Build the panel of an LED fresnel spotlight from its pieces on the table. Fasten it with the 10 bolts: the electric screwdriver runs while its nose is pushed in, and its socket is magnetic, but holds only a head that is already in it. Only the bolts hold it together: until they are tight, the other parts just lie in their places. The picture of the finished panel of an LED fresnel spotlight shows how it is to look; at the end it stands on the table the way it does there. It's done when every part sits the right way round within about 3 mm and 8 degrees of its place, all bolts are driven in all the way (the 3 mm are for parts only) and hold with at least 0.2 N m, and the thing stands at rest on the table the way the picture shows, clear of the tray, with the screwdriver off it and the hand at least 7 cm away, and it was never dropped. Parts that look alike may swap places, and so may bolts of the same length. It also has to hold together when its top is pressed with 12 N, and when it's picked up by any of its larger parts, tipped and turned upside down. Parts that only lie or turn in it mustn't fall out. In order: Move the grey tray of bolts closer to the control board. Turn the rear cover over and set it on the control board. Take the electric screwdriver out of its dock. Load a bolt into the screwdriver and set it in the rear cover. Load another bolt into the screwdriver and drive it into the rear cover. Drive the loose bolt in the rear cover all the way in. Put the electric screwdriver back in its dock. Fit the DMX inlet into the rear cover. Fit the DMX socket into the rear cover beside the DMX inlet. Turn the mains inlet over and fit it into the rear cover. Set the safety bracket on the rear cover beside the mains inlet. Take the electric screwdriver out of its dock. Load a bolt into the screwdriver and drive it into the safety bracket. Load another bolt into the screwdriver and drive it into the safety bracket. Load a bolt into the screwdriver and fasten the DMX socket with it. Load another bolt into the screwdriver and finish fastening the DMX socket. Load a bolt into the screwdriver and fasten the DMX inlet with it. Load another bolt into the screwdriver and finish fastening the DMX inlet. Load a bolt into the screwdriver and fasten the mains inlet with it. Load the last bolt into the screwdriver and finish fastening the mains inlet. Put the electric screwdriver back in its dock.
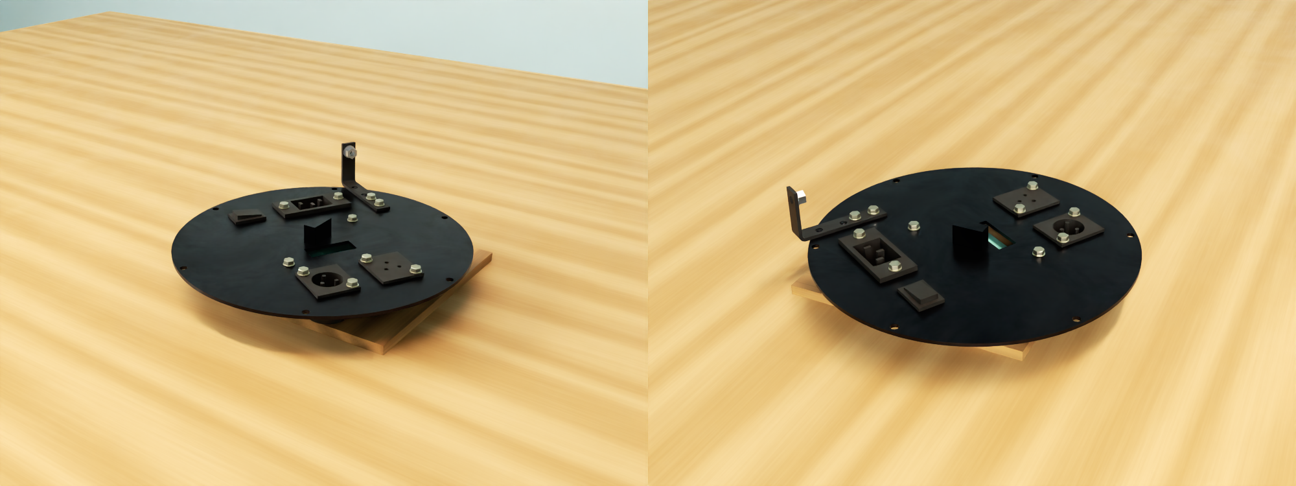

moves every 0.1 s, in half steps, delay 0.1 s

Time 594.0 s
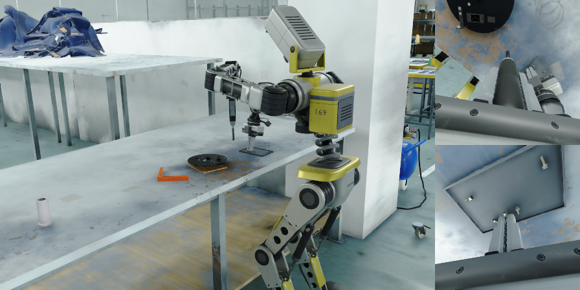C515 R538654785483598488565502424002e619607786 L517604762501600501514499599030e498554692

R489470489500444520500
R486472486501432528500
R486476484502424534500
R486478484505420539500
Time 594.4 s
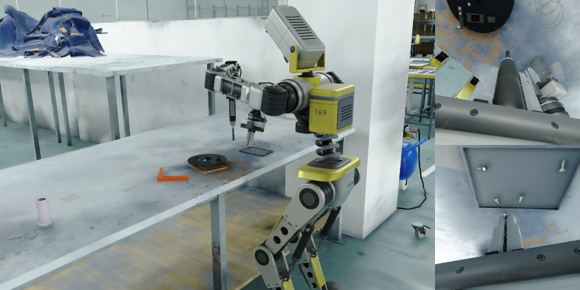C515 R535648782472593477591518464002e621605787 L517604762501600501514499599030e498554692

R484480484509420541500
R484482482511422544500
R486486484513424546500
R486490484516426548500
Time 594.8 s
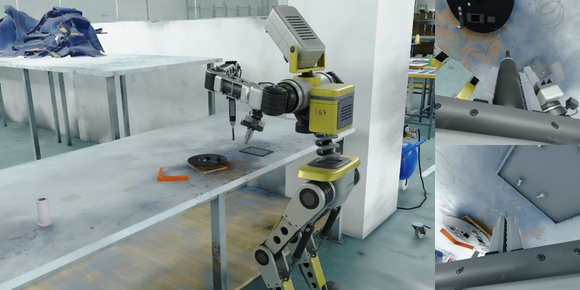C515 R531645778461585464585548521002e624605787 L517604762501600501514499599030e498554692

R484492484518430552500
R484492484522432555500
R486494482523434557500
R486496482525436559500
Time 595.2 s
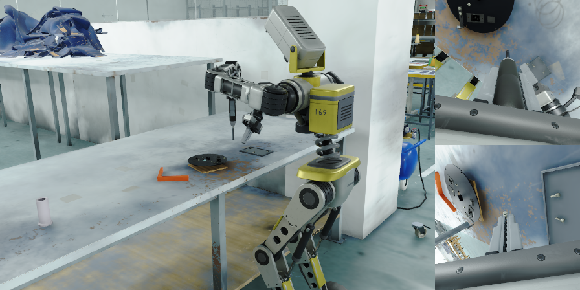C515 R528643775451573453538567564002e626608786 L517604762501600501514499599030e498554692

R486498484527440562500
R484500484529444564500
R486504484533446564500
R486506484534450567500
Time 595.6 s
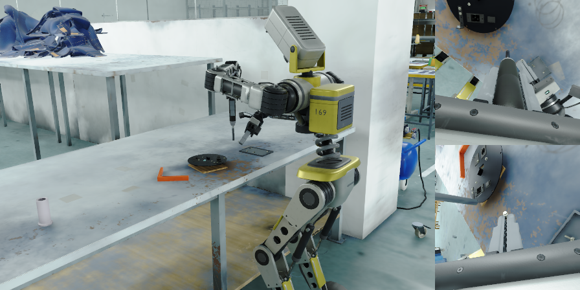C515 R525643771442559443476554581002e626613782 L517604762501600501514499599030e498554692

R486506484534454569500
R486508482531460562500
R482506478528468554500
R477504475521478541500
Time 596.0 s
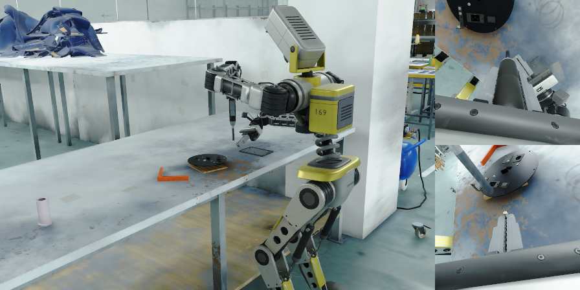C515 R521644767436544436435514575002e624619777 L517604762501600501514499599030e498554692

R475502475515486526500
R478500479509492513500
R484500486e485508488
R491500491500500502500
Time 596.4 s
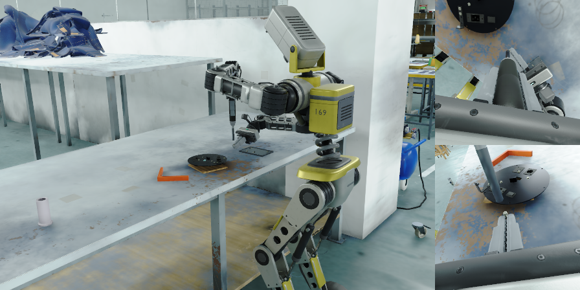C515 R517645763436540435429500570002e620622774 L517604762501600501514499599030e498554692

hold
hold
hold
R500500500
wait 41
L500500500
L498506502
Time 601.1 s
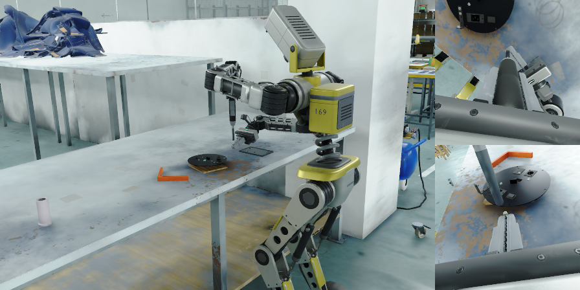C515 R516645762435540435429500571002e620622773 L517604762501600501514499599030e498554692

L496512502
L496518504
L496520502
R500498500 L498516502
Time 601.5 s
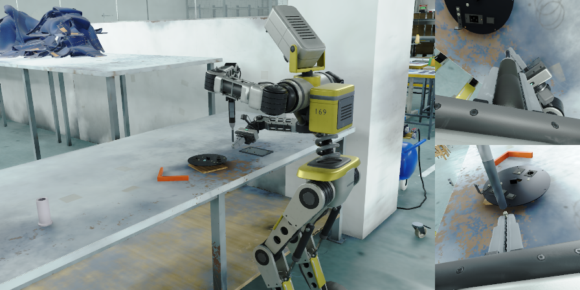C515 R516645762435540435429500571002e620622773 L516607762501600501514499599030e498555692

L498508500
L500504500
L502504500
hold
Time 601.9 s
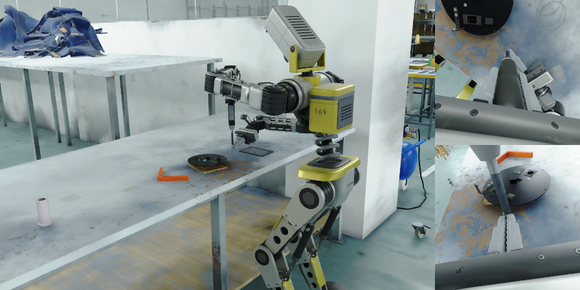C515 R516645762435540435429500571002e620622773 L516609762502600501514499599030e497557692

hold
hold
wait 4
L502502498
L504500496
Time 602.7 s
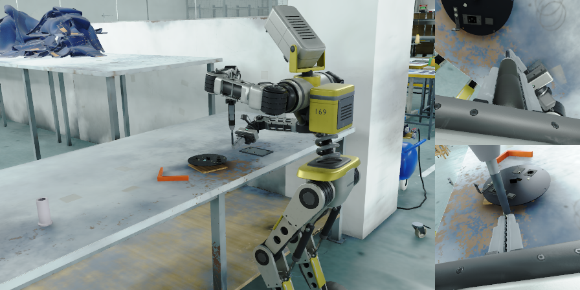C515 R516645762435540435429500571002e620622773 L516610763501600501514499599030e498557692

L507500495
L505502495
hold
L498502498
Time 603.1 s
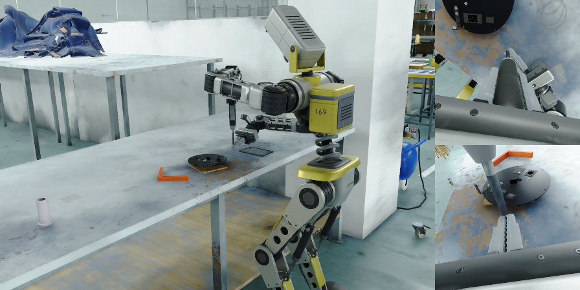C515 R516645762435540435429500571002e620622773 L517609762501600501514499599030e497556692

L496502498
L494502499
L496502502
L500500504
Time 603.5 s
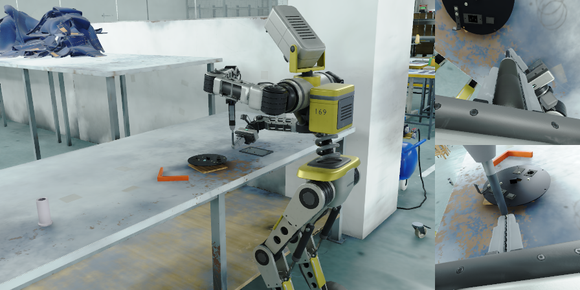C515 R516645762435540435429500571002e620622773 L516610762502600501514499599030e497557691

L503500506
hold
L506500503
L506500501502512500500
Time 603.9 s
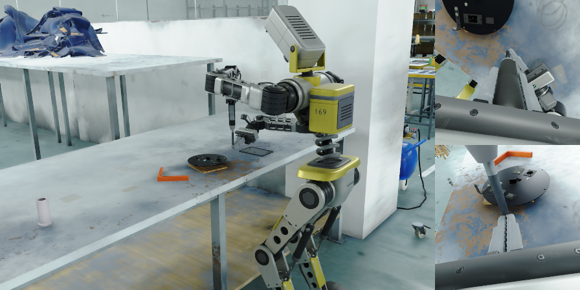C515 R516645763435540435429500571002e620622773 L516610762501600500514500599030e498557693

L504500496502554498500
L503500494502596498500
L500502496500612498500
L498502498498614498500
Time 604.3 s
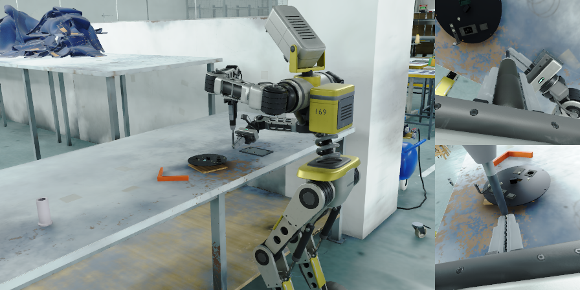C515 R516645762435540435429500570001e620622773 L517610762500600500559500581030e498557692

L498500500498614498500
L498500502500590498500
L498498502500506498500
L500500500500426500500
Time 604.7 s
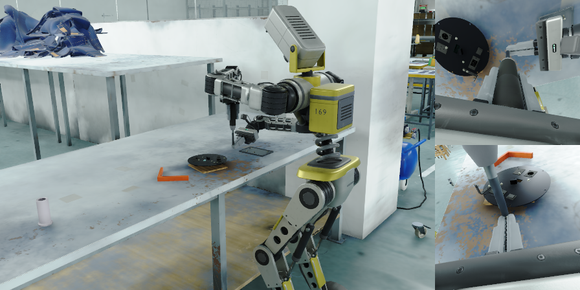C515 R516645762435540435429500571001e620622773 L516610762500600499597500525030e498558692

L502498500500390500500
L500498500500384500500
L500498502500386500500
L500498500500398500500
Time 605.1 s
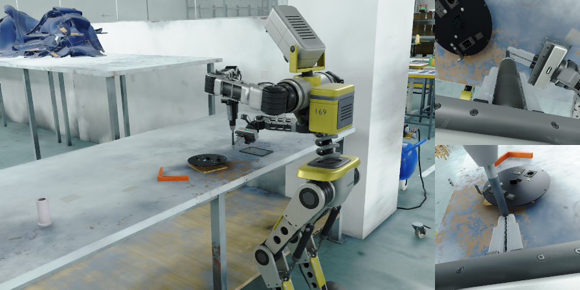C515 R516645762435540435429500571002e620622773 L516610762501600500558499581030e498557692

L500498500500440500500
L500498500500480500500
hold
hold
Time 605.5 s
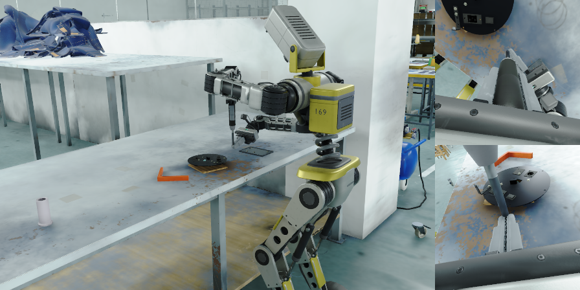C515 R516644762435540435429500571001e620622773 L516610762501600501514499599030e497557692

hold
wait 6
R500502500500500500514
R500502500500500500513
L500498500
